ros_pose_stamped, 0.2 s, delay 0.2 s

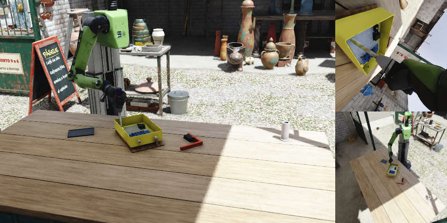R 579 -392 961, 73 -67 -14, 65 74 -14, 0, tips 37 65 102, 20 35 72, 5 34 71, -9 30 67. Base. Camera 2009 -1397 1590, -67 64 -37, 70 71 -3
pose: {position: {x: 0.5791, y: -0.3921, z: 0.9606}, orientation: {x: 0.222, y: 0.720, z: -0.282, w: 0.594}}
gripper: {position: 0.0000}
thumb: {thumb_x: 0.0367, thumb_y: 0.0652, thumb_z: 0.1015}
index: {index_x: 0.0195, index_y: 0.0347, index_z: 0.0722}
middle: {middle_x: 0.0054, middle_y: 0.0339, middle_z: 0.0713}
ring: {ring_x: -0.0089, ring_y: 0.0296, ring_z: 0.0667}
base: {forward: 0.0000, left: 0.0000, turn_left: 0.000}

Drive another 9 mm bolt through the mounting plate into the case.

pose: {position: {x: 0.5764, y: -0.3911, z: 0.9752}, orientation: {x: 0.223, y: 0.723, z: -0.279, w: 0.592}}
thumb: {thumb_x: 0.0339, thumb_y: 0.0704, thumb_z: 0.0985}
index: {index_x: 0.0225, index_y: 0.0448, index_z: 0.0543}
middle: {middle_x: 0.0055, middle_y: 0.0428, middle_z: 0.0562}
ring: {ring_x: -0.0101, ring_y: 0.0416, ring_z: 0.0537}
